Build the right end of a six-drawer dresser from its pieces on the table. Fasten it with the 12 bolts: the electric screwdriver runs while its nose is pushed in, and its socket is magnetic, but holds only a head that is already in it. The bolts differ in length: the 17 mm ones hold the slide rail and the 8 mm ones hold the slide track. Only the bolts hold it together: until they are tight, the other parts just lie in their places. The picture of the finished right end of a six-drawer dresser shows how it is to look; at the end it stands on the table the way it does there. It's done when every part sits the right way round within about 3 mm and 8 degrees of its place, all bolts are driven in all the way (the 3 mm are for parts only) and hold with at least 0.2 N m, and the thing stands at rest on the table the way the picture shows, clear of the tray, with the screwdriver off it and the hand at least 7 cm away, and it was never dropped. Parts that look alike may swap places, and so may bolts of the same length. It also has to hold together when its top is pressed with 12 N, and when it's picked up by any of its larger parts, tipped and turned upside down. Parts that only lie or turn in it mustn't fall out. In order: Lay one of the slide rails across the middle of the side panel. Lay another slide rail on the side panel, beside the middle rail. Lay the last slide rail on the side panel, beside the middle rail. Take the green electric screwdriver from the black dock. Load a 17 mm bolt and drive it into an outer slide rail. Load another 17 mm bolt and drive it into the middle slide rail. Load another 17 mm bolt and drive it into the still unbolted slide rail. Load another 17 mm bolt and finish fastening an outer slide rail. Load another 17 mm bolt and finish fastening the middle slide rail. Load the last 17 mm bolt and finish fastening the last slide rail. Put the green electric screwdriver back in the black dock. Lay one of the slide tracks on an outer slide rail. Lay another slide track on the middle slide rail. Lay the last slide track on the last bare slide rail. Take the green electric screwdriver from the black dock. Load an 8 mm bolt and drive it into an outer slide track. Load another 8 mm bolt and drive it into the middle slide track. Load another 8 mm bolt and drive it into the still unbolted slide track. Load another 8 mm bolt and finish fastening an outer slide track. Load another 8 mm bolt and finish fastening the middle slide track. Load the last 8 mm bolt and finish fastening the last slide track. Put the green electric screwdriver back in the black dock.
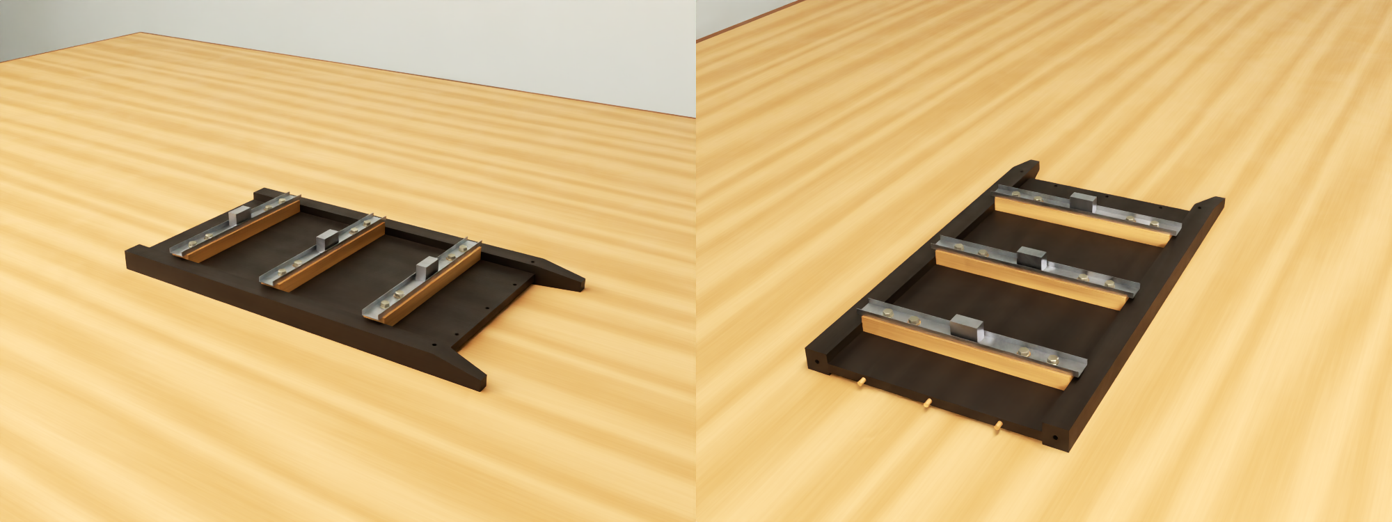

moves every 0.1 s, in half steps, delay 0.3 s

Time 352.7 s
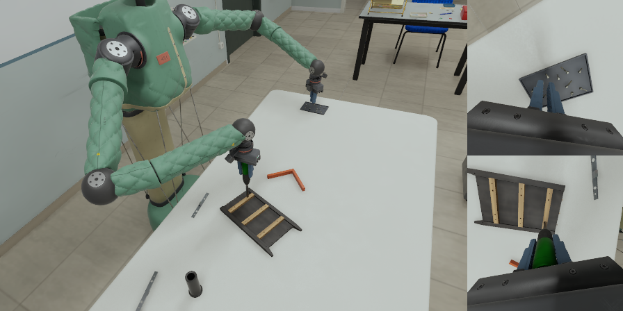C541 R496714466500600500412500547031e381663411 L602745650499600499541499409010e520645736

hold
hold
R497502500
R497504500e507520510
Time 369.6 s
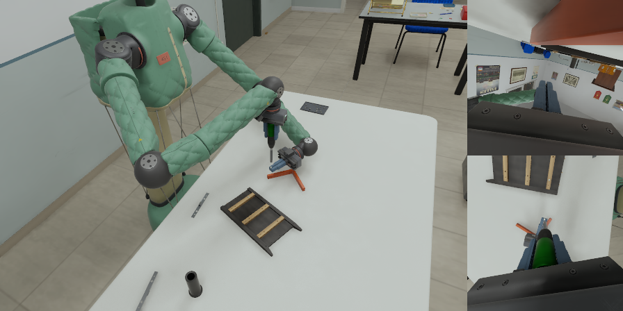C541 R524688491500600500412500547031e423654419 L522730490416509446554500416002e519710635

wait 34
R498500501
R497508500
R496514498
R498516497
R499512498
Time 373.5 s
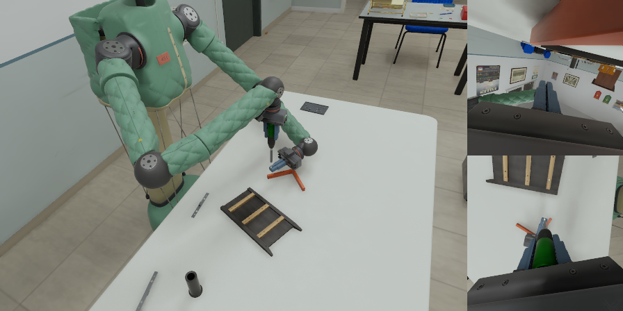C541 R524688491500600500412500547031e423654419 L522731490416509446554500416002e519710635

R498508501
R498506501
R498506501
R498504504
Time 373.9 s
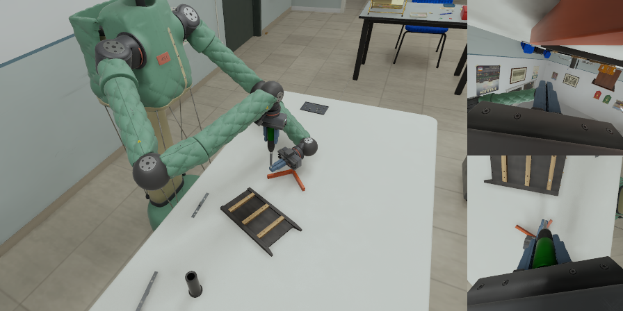C541 R523692490500600500412500547031e421655419 L522731489416509446554500416002e519710635

R498504504
R500504503
R500506503
R501506504
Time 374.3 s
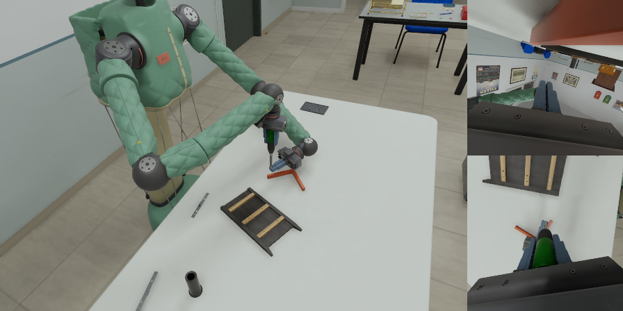C541 R523694490500600500412500547031e420656419 L522731490416509446554500416002e519710635

R501508504
hold
R500506503
R498502504
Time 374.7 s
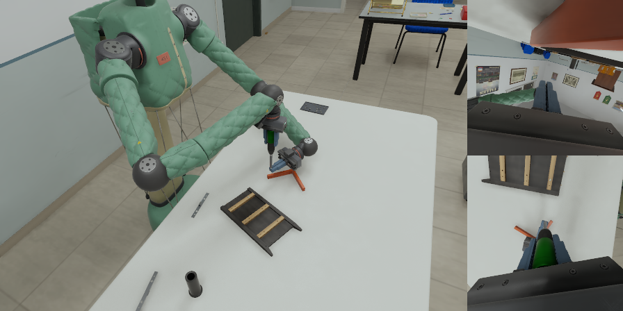C541 R523695490500600500412500547031e421657419 L523731490416510446554500416002e519710635

R498496504
R498492504
hold
hold
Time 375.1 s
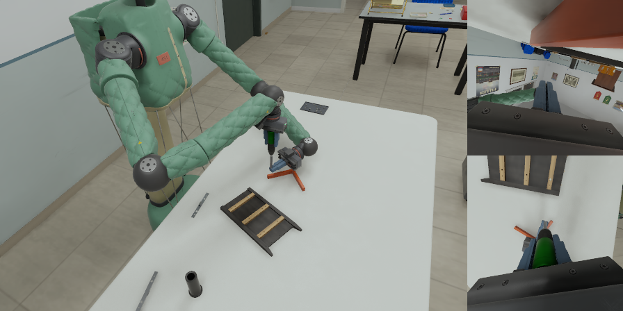C541 R523696490500600500412500547031e421657419 L523731490416510446554500416001e519710635

hold
hold
Re504548522
hold
hold
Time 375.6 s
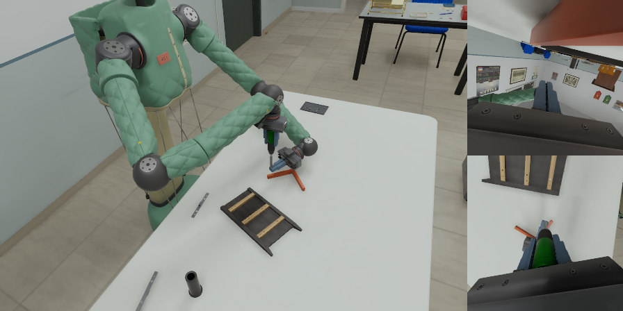C541 R523695490500600500412500547031e421657419 L522731490416509446554500416002e519710635

hold
hold
hold
hold
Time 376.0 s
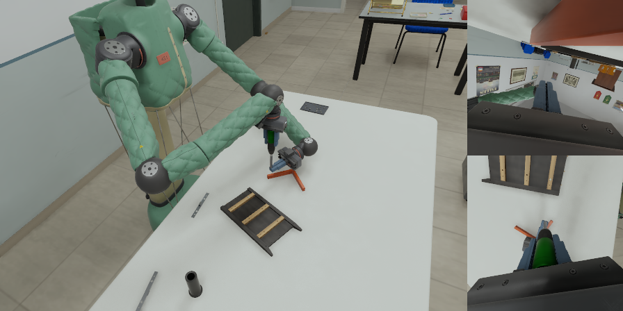C541 R523695490500600500412500547031e420662421 L523731490416509446554500416002e519710635

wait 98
L500496503500500500515
L500496503500500500512
hold
hold
hold
L505496506
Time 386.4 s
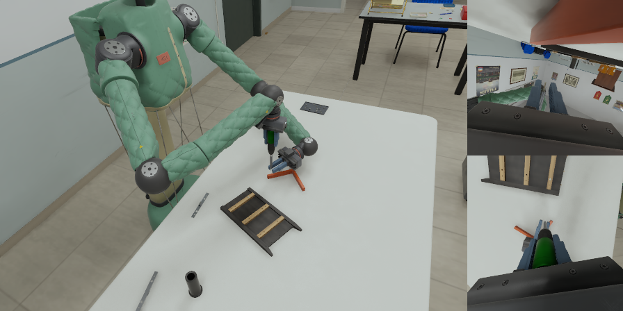C541 R523696490500600500412500547031e420663421 L523730490416510446554500416015e519710635

L515494514
R494496489 L527492527499500498500
R487500470 L537492540499500496500
R477506442 L544496562500502487500
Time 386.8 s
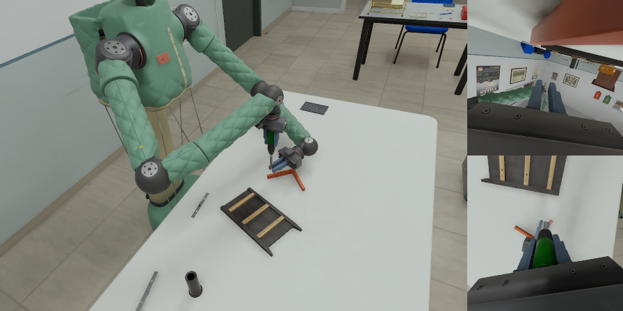C541 R523696490500600500412500547031e420663421 L523730490416509446554500416014e519710635

R470508423 L546498583503502478500
R467508408 L551502596506502471500
R468508409 L553504595506504471500e533460565
R465510406 L556506596506504471500
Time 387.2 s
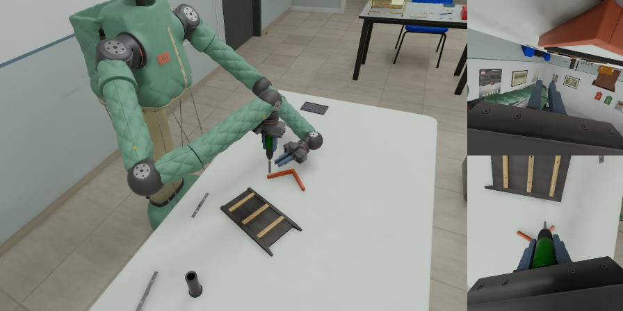C541 R520697481500600500412500547031e415662419 L531730500417515447553497415014e522708641

R465512406 L554506597506504471500
R469514418 L551506596506506471500
R476520438 L551504596506506471500
R488526467 L550502595506506471500e520456555
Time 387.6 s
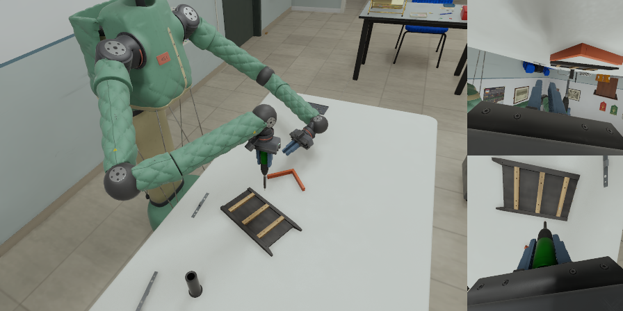C541 R513700462500600500412500547031e400659413 L543731519421535449550490414014e528700658

R496528488 L552502598507506472500
R500524500 L555502598509508471500
R501514502 L556506596509508471500
L553506595507508472500
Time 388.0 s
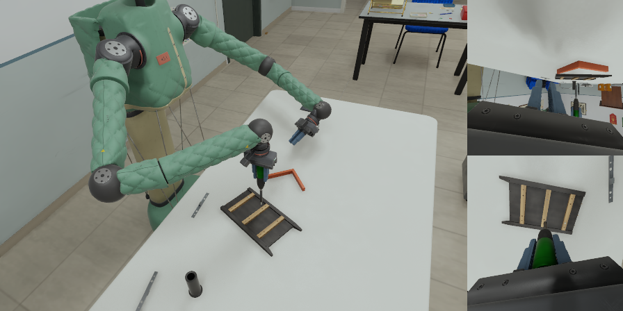C541 R510705450500600500412500547031e390657410 L553733539428553454544483412014e532692674

L555504601509508471500e508458551
Re514498502 L554504604509508471500
L553504602509510471500
L550504598510510473500
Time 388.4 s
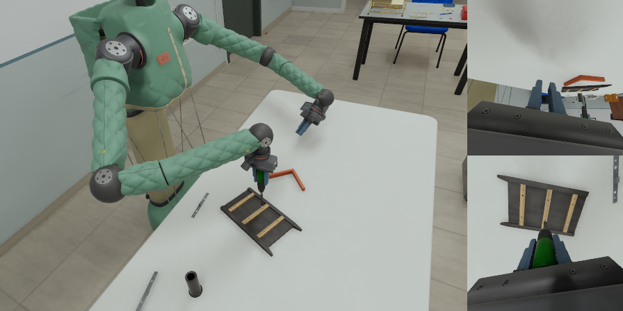C541 R510709450500600500412500547031e389659411 L565734559438568461536480409014e533683687

L550502595510510473500
R498496501 L549500590510510473500
L552500591511510472500
L553498592511510474500
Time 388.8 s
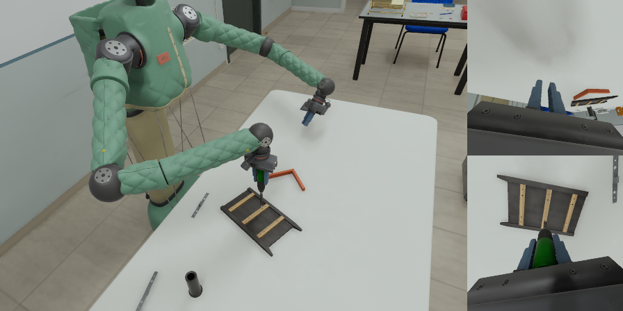C541 R510709450500600500412500547031e389658410 L576736580451582470526480405014e533673700

L555496598513510473500e496464535
L556496600513510473500
L555498598513512473500
L555502598513512473500
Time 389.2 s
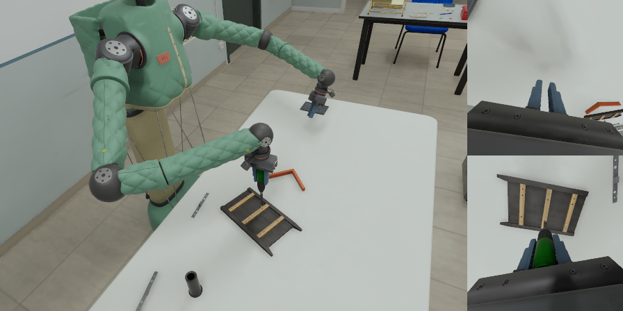C541 R510709450500600500412500547031e389658410 L588736599466592479515483403014e531666710

L553504595514512475500
L552502591514510475500
L552500584512510476496e496480515
L541512569511508482500
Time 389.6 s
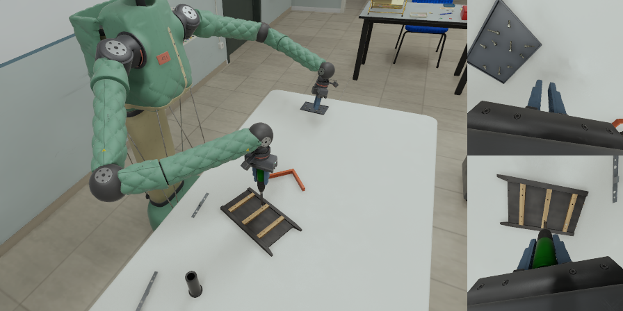C541 R510709450500600500412500547031e389658410 L600737620483598489504490401014e528658720

L530526550508506487500
L515534527504504492500
L506528511
L500518503502500499500
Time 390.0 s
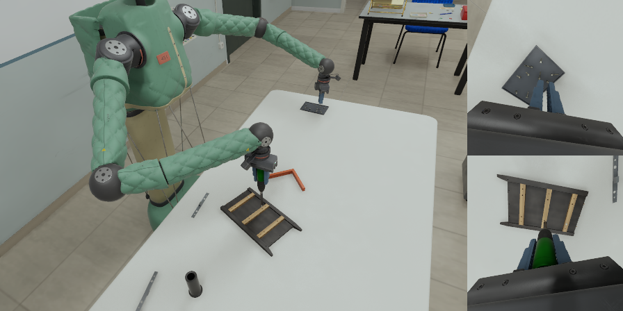C541 R510709450500600500412500547031e389658410 L610739636497600498497498400009e526653726

hold
hold
hold
hold
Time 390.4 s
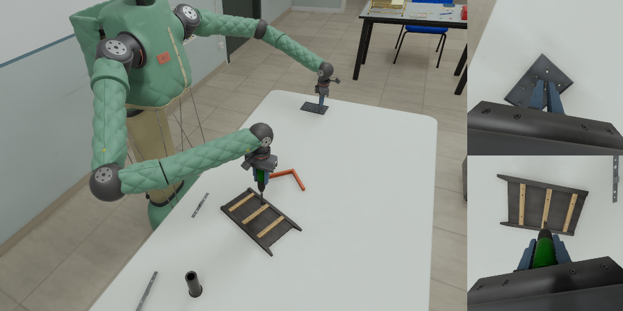C541 R510709450500600500412500547031e389658410 L611745638499600500496500400009e525655726

hold
hold
hold
hold
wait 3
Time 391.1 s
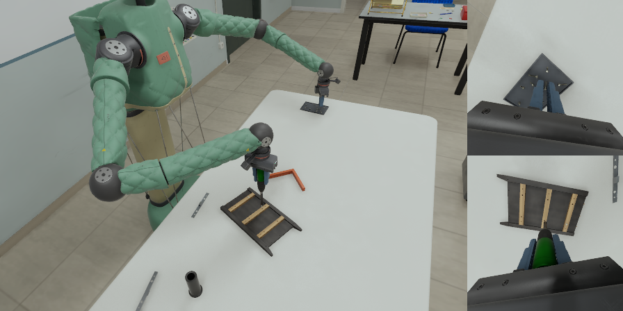C541 R510709450500600500412500547031e389658410 L611745638499600500496500400009e525655725

hold
hold
hold
hold
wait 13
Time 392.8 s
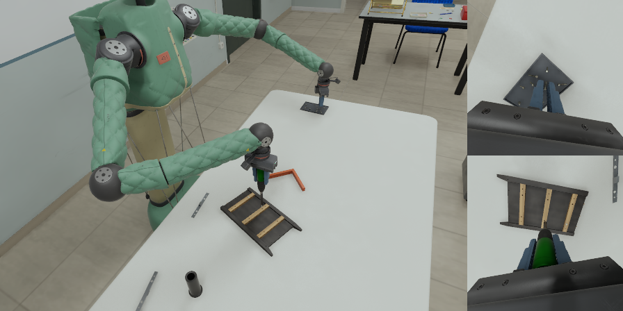C541 R510709450500600500412500547031e389658410 L611745638499600500496500400009e525655725

hold
hold
hold
hold
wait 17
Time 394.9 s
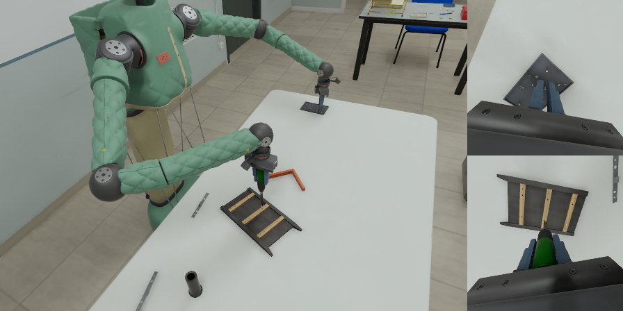C541 R510709450500600500412500547031e389658410 L611745638499600500496500400009e525655725

hold
hold
hold
hold
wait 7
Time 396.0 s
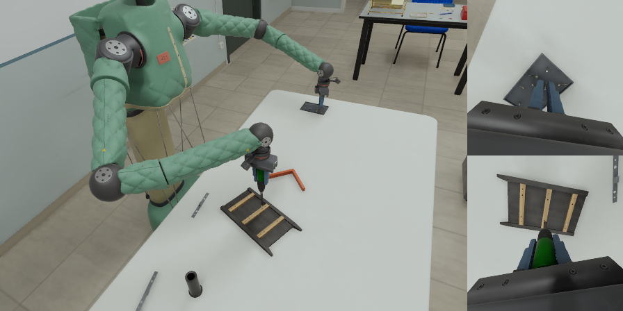C541 R510709450500600500412500547031e389658410 L611745638499600500496500400009e525655725

hold
hold
hold
hold
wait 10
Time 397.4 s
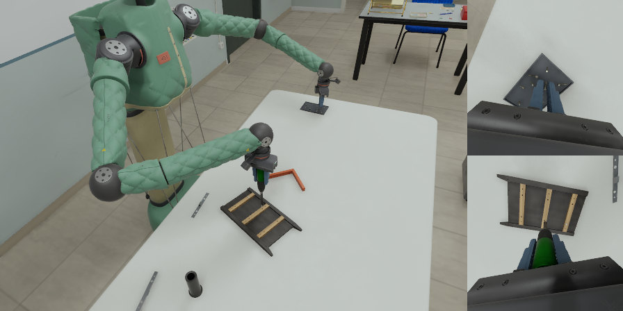C541 R510709450500600500412500547031e389658410 L611745638499600500496500400009e525655725

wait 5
R497498500
R498500497
R499502496
R499504496
R499504498
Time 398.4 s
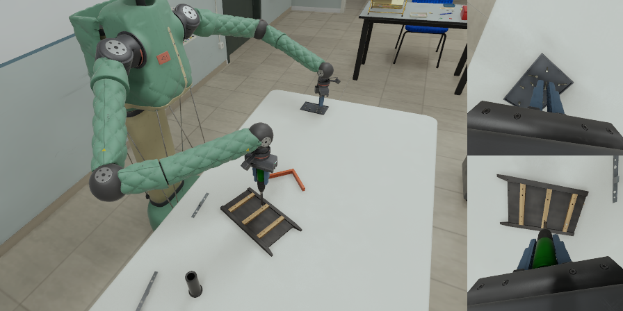C541 R510709450500600500412500547031e389658410 L611745638499600500496500400009e525655725

R497504500
R497506500
R497506500
R497506500
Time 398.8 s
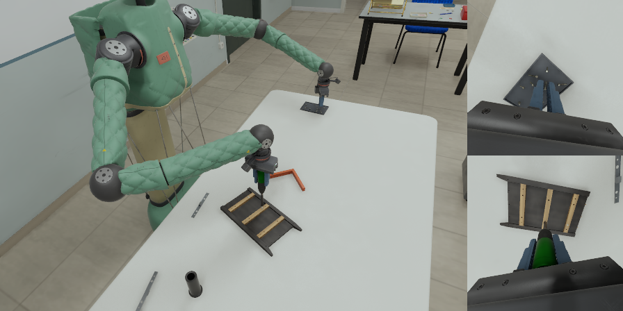C541 R510710449500600500412500547031e389658411 L611745638499600500496500400009e525655725

R497506500
R497506500
R496506498
R496504498
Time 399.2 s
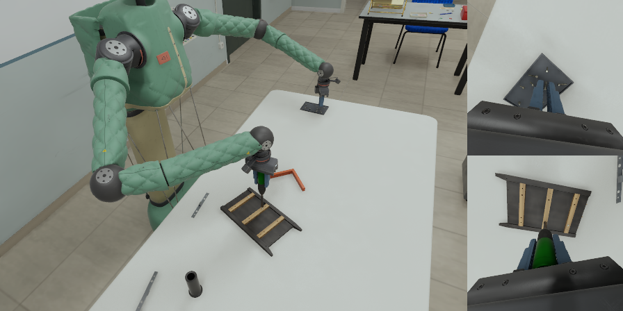C541 R510712450500600500412500547031e389659411 L611745638499600500496500400009e525655725

R497496500
hold
hold
hold
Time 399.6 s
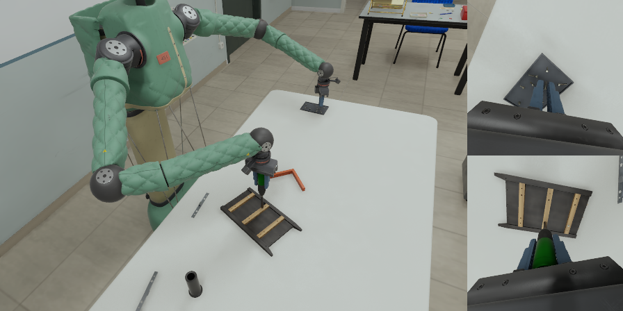C541 R510713449500600500412500547031e389660411 L611745638499600500496500400009e525655725

hold
hold
hold
hold
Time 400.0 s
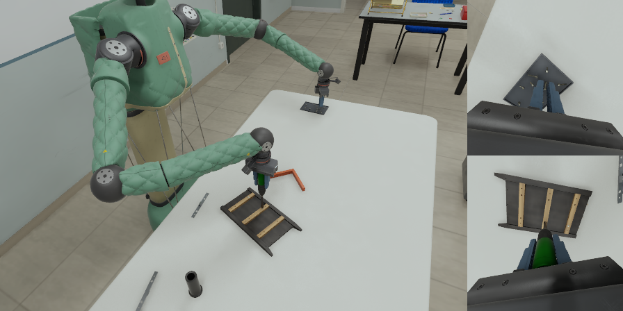C541 R510713450500600500412500547031e389660411 L611745638499600500496500400009e525655725

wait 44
R497500500
R497504500
R497508500
R497508500
hold
R497506500
hold
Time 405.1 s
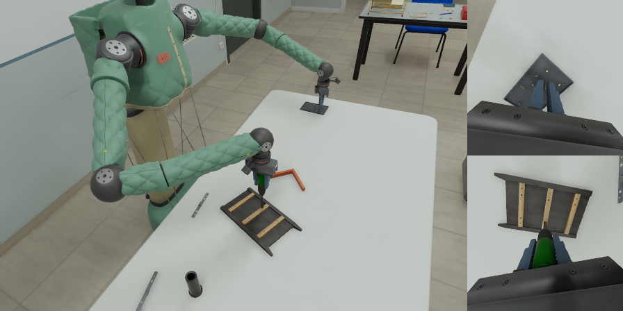C541 R510714450500600500412500547031e389660411 L611745638499600500496500400009e525655725

hold
hold
hold
hold
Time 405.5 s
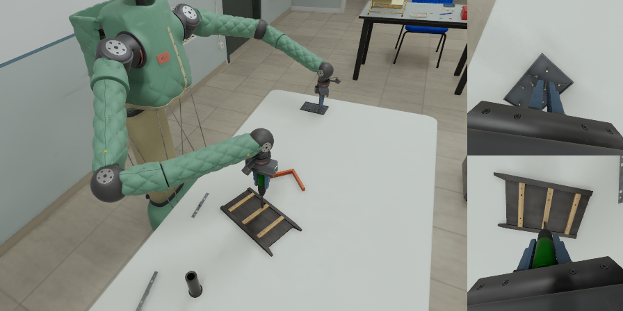C541 R510714450500600500412500547031e389660411 L611745638499600500496500400009e525655725

R497506500e508524511
hold
L493502498500496500500
L490512497500492500500
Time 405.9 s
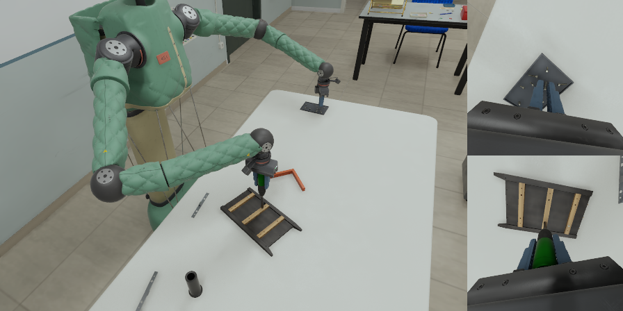C541 R510714450500600500412500547031e389660411 L611745638499600500496500400009e525655725

R497506500 L489516496500492500500
R497508500 L489516496500492500500
L492512499
L496508501
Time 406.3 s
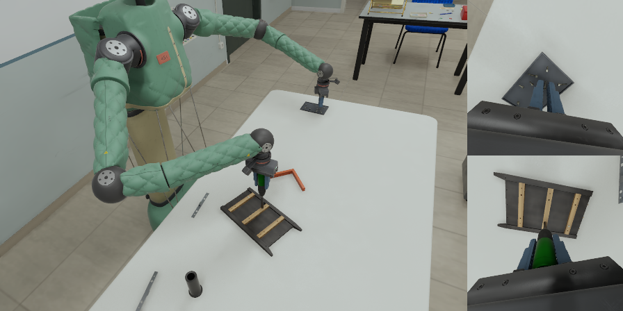C541 R510714450500600500412500547031e389662412 L610747638499600500499500400009e525656725

L497506500500498497500
L499506498
L499504498500500500500
R497506500
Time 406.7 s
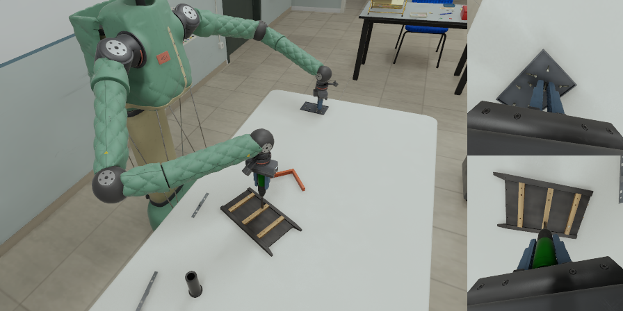C541 R510715450500600500412500547031e389662412 L609750638499600499502500400009e525657725

R497508500
hold
hold
Le492538489
